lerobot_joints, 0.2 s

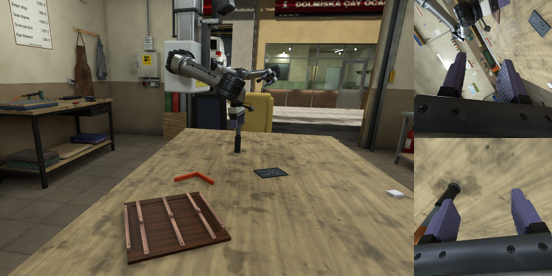R joints 73 31 -102 132 58 -80 -59, 330 -61 981, 10 10 -99, -28 -95 -13, 72. L joints 62 72 -59 105 149 -79 -22, 421 288 1214, -27 -89 -37, 61 14 -78, 44. Torso joints 443. Base. Camera 606 -1360 1235, -32 91 -25, 94 34 2
{"right_j1.pos": 72.9, "right_j2.pos": 30.8, "right_j3.pos": -102.1, "right_j4.pos": 131.7, "right_j5.pos": 57.6, "right_j6.pos": -80.2, "right_j7.pos": -58.7, "right_grip.pos": 76, "left_j1.pos": 62.1, "left_j2.pos": 71.7, "left_j3.pos": -59.2, "left_j4.pos": 105.1, "left_j5.pos": 149.5, "left_j6.pos": -79.5, "left_j7.pos": -21.6, "left_grip.pos": 47, "t1.pos": 442.7, "forward.pos": 0.0, "left.pos": 0.0, "turn_left.pos": 0.0}

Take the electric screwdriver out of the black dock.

{"right_j1.pos": 76.0, "right_j2.pos": 22.0, "right_j3.pos": -103.3, "right_j4.pos": 129.8, "right_j5.pos": 59.1, "right_j6.pos": -80.2, "right_j7.pos": -70.4, "right_grip.pos": 76, "left_j1.pos": 62.0, "left_j2.pos": 71.7, "left_j3.pos": -59.2, "left_j4.pos": 105.1, "left_j5.pos": 149.5, "left_j6.pos": -79.5, "left_j7.pos": -21.7, "left_grip.pos": 47, "t1.pos": 442.7, "forward.pos": -0.3, "left.pos": 0.0, "turn_left.pos": 0.0}
